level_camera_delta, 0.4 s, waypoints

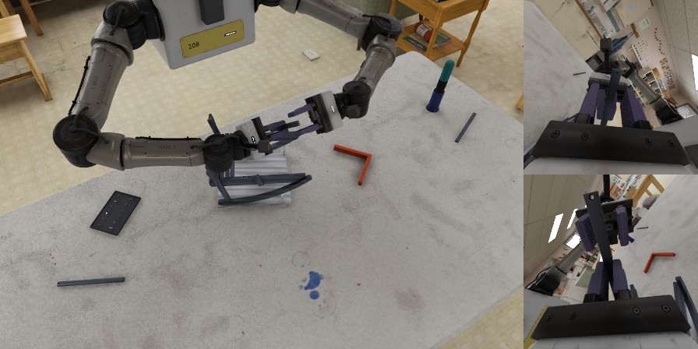R 32 724 751, 87 1 49, 35 70 -62, 11. L 75 687 732, -87 -1 -49, -34 -71 62, 36. Base. Camera 1064, -2 77 64, 100 2 0

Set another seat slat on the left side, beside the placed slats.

R500500500500500500489 L494500496500500500500 B500500500
